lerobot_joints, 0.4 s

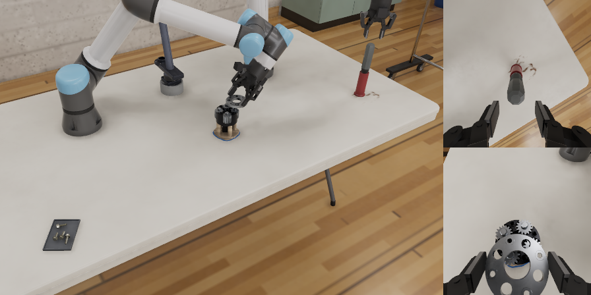R joints 51 38 68 72 111 -28, 400 69 147, -6 -64 -77, -100 9 0, 80. L joints -50 -4 104 99 90 -88, 454 686 282, 1 0 -100, 61 80 0, 50. Camera 1531 -727 985, -66 43 -61, 54 84 1
{"right_j1.pos": 50.6, "right_j2.pos": 38.0, "right_j3.pos": 68.2, "right_j4.pos": 71.8, "right_j5.pos": 110.8, "right_j6.pos": -27.7, "right_grip.pos": 94, "left_j1.pos": -50.3, "left_j2.pos": -4.5, "left_j3.pos": 104.0, "left_j4.pos": 99.4, "left_j5.pos": 90.0, "left_j6.pos": -87.6, "left_grip.pos": 59}

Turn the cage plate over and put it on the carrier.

{"right_j1.pos": 49.3, "right_j2.pos": 34.8, "right_j3.pos": 74.0, "right_j4.pos": 74.7, "right_j5.pos": 111.2, "right_j6.pos": -28.4, "right_grip.pos": 78, "left_j1.pos": -50.4, "left_j2.pos": -4.5, "left_j3.pos": 104.0, "left_j4.pos": 99.4, "left_j5.pos": 90.0, "left_j6.pos": -87.7, "left_grip.pos": 59}
